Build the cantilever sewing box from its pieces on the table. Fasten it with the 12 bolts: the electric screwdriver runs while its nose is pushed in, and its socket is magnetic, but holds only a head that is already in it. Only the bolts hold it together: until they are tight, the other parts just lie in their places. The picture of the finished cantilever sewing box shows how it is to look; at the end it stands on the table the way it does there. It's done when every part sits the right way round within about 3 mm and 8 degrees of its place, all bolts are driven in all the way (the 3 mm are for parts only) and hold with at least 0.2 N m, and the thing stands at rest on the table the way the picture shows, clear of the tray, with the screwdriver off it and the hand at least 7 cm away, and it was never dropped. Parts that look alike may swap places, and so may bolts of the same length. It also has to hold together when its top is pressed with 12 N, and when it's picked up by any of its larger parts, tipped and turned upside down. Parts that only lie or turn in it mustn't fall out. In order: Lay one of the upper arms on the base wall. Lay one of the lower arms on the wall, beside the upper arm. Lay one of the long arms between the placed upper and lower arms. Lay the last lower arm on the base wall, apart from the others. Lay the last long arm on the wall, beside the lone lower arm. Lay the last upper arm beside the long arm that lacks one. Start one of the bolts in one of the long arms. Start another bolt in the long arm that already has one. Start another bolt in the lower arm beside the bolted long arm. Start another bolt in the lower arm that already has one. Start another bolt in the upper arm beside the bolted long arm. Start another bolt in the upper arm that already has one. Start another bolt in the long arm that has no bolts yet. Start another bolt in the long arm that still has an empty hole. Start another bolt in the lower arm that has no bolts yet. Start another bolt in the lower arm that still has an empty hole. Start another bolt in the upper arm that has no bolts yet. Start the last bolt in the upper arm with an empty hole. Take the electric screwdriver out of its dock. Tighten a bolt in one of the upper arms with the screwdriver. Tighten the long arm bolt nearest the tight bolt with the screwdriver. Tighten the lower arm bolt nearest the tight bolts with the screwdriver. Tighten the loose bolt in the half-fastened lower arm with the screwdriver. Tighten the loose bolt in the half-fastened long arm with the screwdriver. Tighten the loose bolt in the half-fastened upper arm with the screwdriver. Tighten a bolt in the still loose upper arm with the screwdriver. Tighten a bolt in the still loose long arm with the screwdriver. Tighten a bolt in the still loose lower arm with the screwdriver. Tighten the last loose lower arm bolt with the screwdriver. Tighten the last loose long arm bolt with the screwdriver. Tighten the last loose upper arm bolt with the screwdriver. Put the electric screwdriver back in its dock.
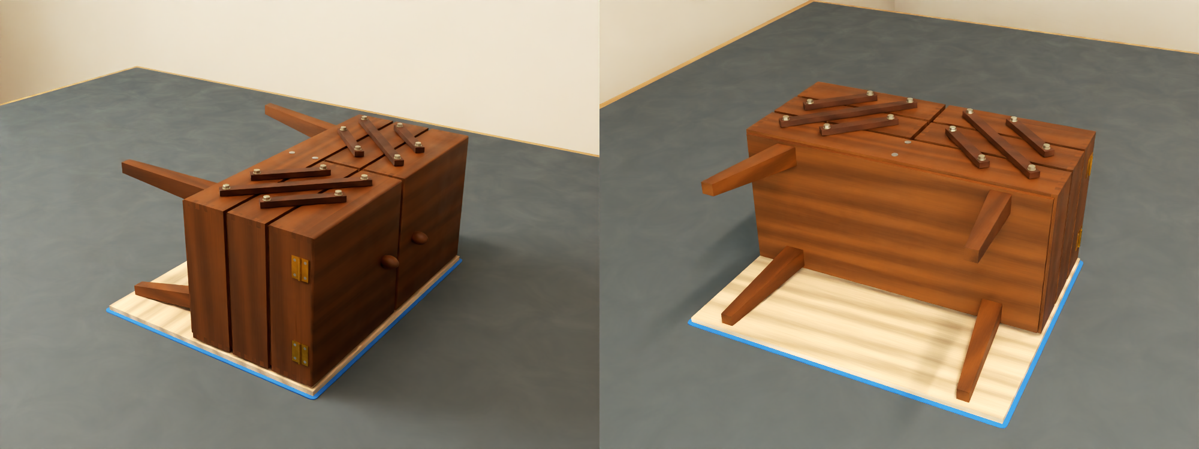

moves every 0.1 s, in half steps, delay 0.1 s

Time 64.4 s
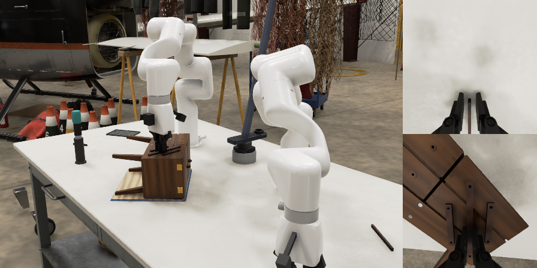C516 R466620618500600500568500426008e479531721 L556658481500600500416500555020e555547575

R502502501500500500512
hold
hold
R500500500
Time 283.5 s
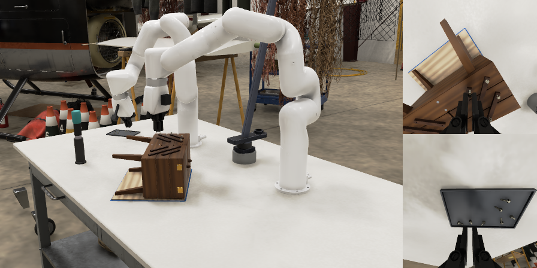C516 R406649814516595527408505538008e469522766 L460613660500600500561500579006e560524636

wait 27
R500502503 L501500498
R501508508 L505506494
R506512515 L509510489
R509516520 L513512487
R508518522 L510508490
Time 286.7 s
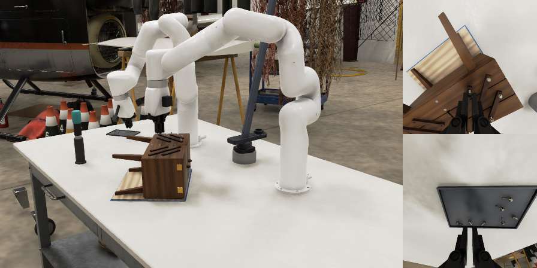C516 R407651816516595527408504538008e467522766 L462614659500600500561500579006e561523635

R506518518 L505510494
R505514517 L503510497
R505512509 L500508500
R502510504 L499508502
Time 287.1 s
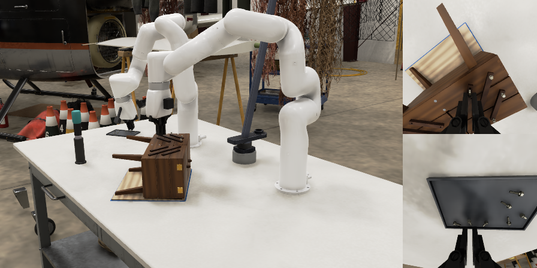C516 R408654820516595527408505538008e463523767 L463616658500600500561500579006e562523634

R502510501 L496504502
R502508501 L496502502
R500506500
R500506500
